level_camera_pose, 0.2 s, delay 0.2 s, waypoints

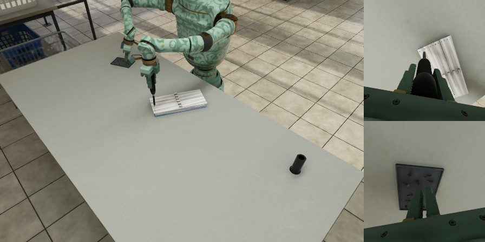R -396 919 1570, -28 96 0, 0 -1 -100, 8. L -158 759 1051, 0 100 0, 37 0 93, 34. Base. Camera 965, -1 70 72, 100 1 0
R401730642472596500500499400008 L460690513500600500537500593034 B500500500

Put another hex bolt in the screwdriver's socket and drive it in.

R399735645466594499503500400008 L462694509500600500538500592025 B500499500
